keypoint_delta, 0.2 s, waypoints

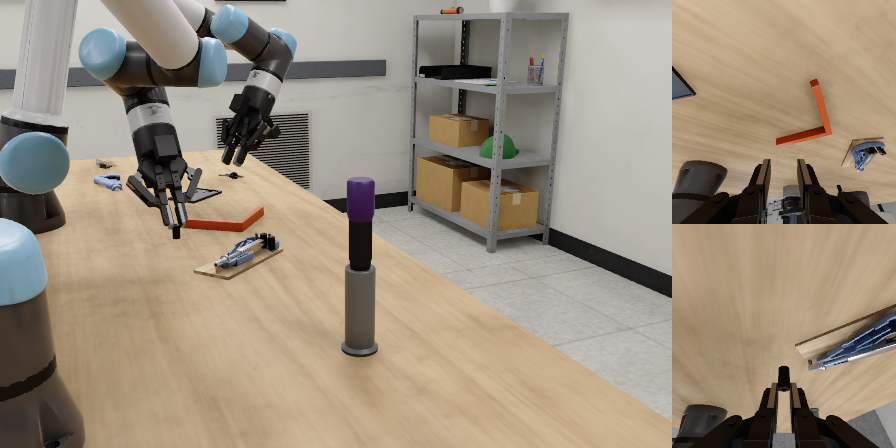R -274 301 1073, 28 83 -49, 86 0 50, 12. L -221 267 1424, -35 82 -46, 79 0 -61, 28. Camera 1163, 0 29 96, 100 0 0

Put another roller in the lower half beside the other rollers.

R539500530512500506492500494 L501501500
